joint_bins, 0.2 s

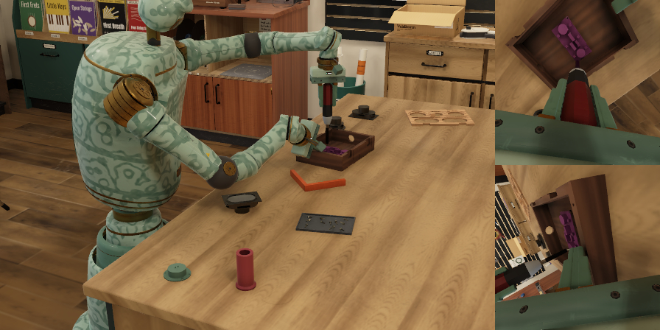R joints 56 -6 -55 75 50 -57 -78, 576 195 64, 42 72 -56, -28 -48 -83, 0. L joints 101 46 -80 77 128 -121 -8, 599 330 173, 0 0 -100, -98 -18 0, 31. Torso joints 228. Base. Camera 631 -1896 855, -13 92 -38, 99 12 -3

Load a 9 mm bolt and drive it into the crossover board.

128 128 128 128 128 128 128 0 127 128 128 127 127 129 127 42 128 128 128 128
